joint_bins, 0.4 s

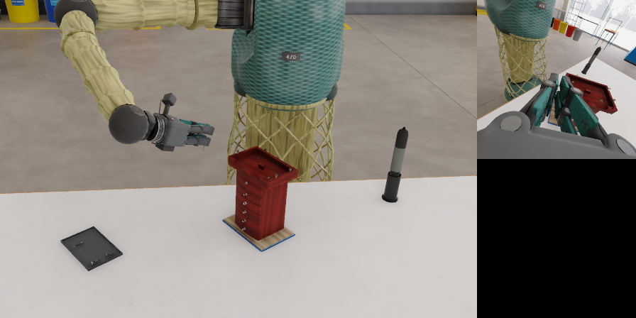R joints 99 52 66 90 -19 -93 -108, 658 -230 273, -66 64 -39, 70 71 -1, 6. Torso joints 669. Base. Camera 1823 -93 854, -87 -4 -49, -6 100 3

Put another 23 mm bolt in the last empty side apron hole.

112 121 134 148 167 145 129 1 124 128 128 128
